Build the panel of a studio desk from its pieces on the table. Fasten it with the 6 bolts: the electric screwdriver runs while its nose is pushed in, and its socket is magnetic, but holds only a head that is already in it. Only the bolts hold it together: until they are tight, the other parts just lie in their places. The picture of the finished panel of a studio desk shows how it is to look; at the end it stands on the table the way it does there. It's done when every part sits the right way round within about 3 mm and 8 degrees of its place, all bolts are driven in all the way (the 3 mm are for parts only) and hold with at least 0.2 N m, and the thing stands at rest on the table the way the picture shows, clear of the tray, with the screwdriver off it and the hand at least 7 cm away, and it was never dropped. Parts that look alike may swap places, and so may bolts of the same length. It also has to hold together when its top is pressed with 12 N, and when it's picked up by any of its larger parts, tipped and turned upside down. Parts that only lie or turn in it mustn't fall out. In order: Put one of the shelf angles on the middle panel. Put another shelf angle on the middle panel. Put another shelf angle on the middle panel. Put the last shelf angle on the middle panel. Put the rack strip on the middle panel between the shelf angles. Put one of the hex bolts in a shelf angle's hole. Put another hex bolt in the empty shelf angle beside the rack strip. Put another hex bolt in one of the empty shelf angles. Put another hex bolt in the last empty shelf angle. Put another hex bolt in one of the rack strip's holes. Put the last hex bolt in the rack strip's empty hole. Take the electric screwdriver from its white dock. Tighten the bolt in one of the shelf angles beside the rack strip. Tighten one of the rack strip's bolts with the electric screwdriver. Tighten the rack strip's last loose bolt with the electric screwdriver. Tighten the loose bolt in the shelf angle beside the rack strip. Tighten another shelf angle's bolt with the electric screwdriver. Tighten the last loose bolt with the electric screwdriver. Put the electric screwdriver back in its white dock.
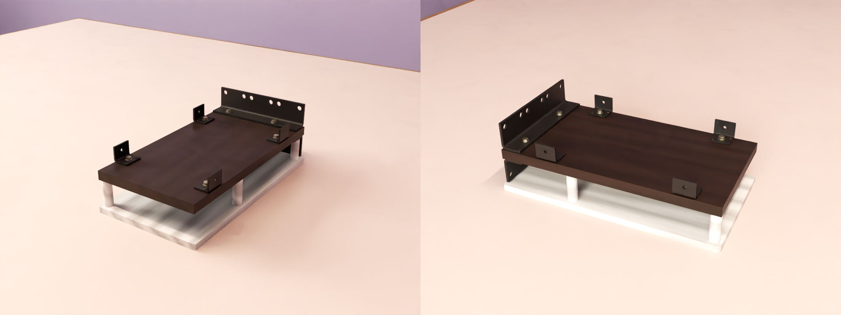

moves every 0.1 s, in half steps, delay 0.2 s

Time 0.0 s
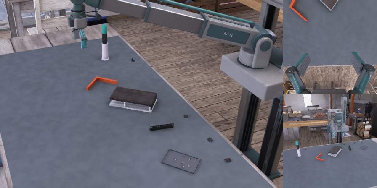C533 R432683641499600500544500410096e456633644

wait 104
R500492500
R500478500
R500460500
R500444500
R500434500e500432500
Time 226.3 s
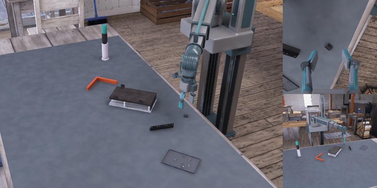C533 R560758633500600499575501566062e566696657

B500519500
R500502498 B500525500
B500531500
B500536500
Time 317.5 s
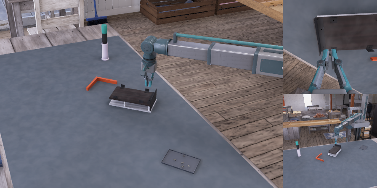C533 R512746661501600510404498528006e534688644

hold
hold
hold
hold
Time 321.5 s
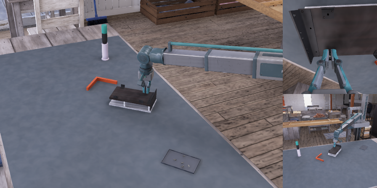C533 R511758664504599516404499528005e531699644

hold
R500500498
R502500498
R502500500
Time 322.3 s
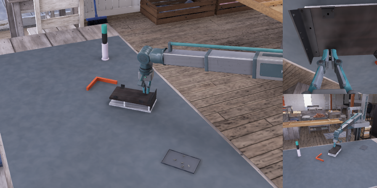C533 R511759664504599516404499528005e531699644

hold
hold
hold
hold
hold
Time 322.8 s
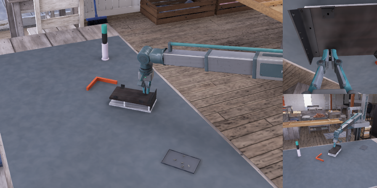C533 R511759664504599516404499528005e531700645

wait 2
R502504500
hold
R500506502
hold
R498502500
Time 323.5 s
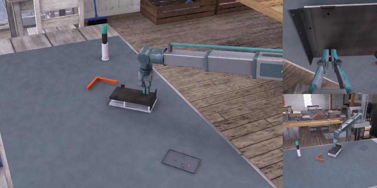C533 R511760664504599516404499528005e531700645

hold
R500500500500500500508
hold
hold
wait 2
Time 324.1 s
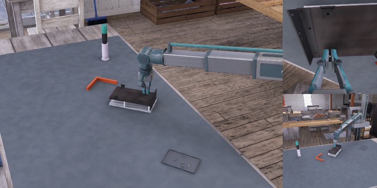C533 R511760664504599516404499528007e531700645

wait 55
R500498500
R500494500
R500486498500498500504
R502472494500494500500
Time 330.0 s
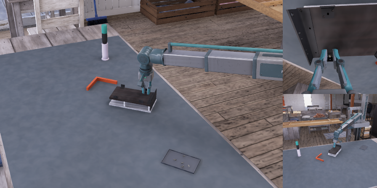C533 R511760664504599516404499528014e531700645

R504456486500484500500
R507438474502470502500
R513430458504452502500
R519428438508434502500
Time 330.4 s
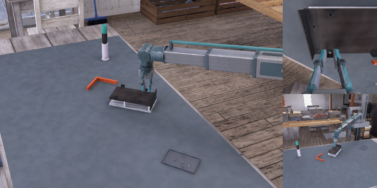C533 R511754663503599516402499522018e531696644

R522440423512418502500
R526464409516406502503
R528486403520400500500
R530506397524396497500
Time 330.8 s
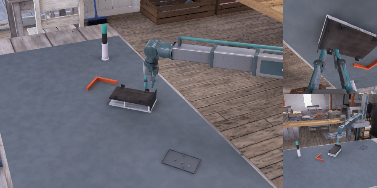C533 R514743652494598521402498482018e539686633

R530516395528396495500
R532522393532396495503
R532522393536396493503
R534524395540398491495
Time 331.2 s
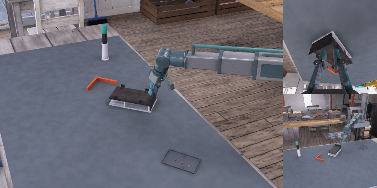C533 R519743634480594527430506429019e552687614

R534522395544398489497
R534526397548400487500
R532524397552404485500
R532526399556406483500
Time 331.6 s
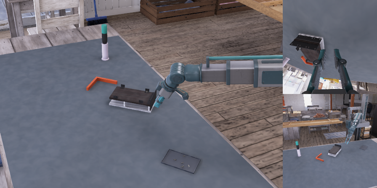C533 R524747618468589533476526406020e566693595

R530524399558408483500
R532526397562410481500
R532524397564414481500
R530524397568416478500
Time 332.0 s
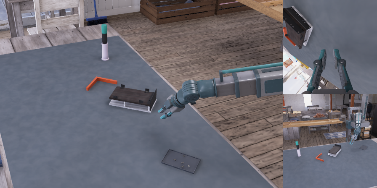C533 R530752599453579540537558428018e579700577

R530524399569420476500
R530526399573422474500
R532528399575426474504
R532528399579428474500
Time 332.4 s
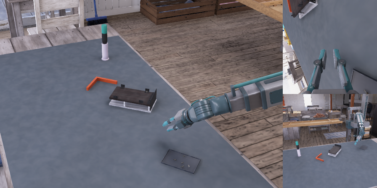C533 R536756581442568544569570482018e591708560

R532528397581432472500
R530528397585436472500
R528526401583442472500
R526522409579450474500
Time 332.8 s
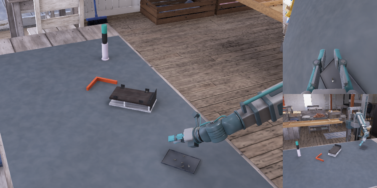C533 R541761563432556548574551545022e600718544

R520516424567458476500
R517512444550470483500
R511508464532482487503
R506504482516492494500
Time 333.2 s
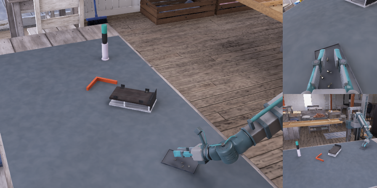C533 R546765548425544550559512580022e607727530

hold
hold
R500500502500500500494
hold
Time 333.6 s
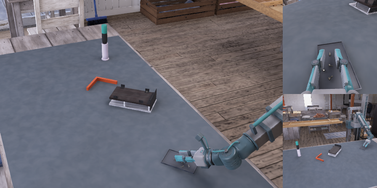C533 R547766545424542550555501583025e609729526

hold
hold
hold
hold
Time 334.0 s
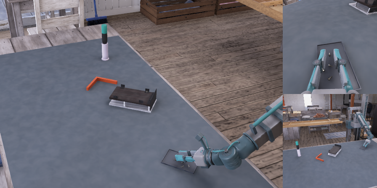C533 R547766545424542550555501583019e609729526

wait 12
R498502500500502500503
R494504502500502500503
R488512504500506500494
R482520508500508500500
R482524510500510500489
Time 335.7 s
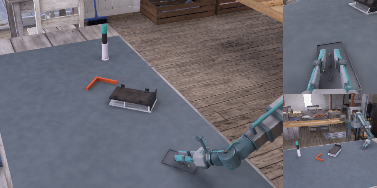C533 R546766545425542550556501583023e608730526

R484524508
R490520506500506500500
R496514502
hold
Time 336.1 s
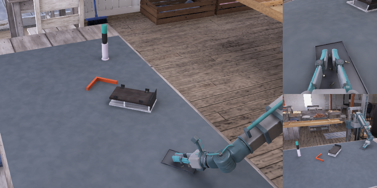C533 R543770546427542554560501580011e604733525

hold
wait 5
R500504500500500500494
hold
hold
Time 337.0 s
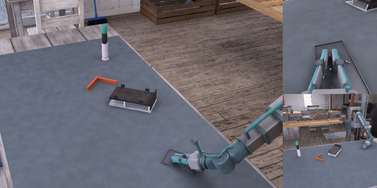C533 R543771547428541555561501579011e603734524

R498504498498498498500
hold
hold
hold
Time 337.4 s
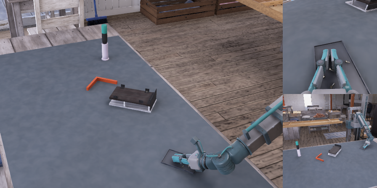C533 R543771547428541555561501579006e603735525

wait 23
R500502498
R498500498
R498492502498500500500
R496484510496502500500
R493476526488504498500
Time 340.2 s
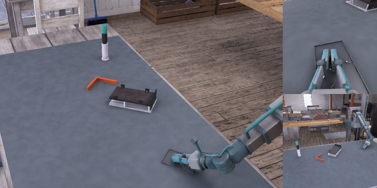C533 R543771547427542555560501580006e603734525

R485472546478506496500
R474472571468510495500
R464474591460514493500
R458476605454518491500
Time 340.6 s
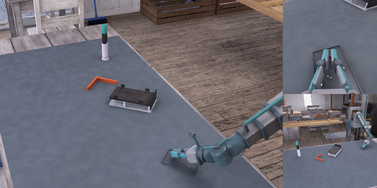C533 R541767552429547553563507578006e602729529

R460476611452522491500
R463476613452524491500
R462476611454526489500
R458476609454528487500
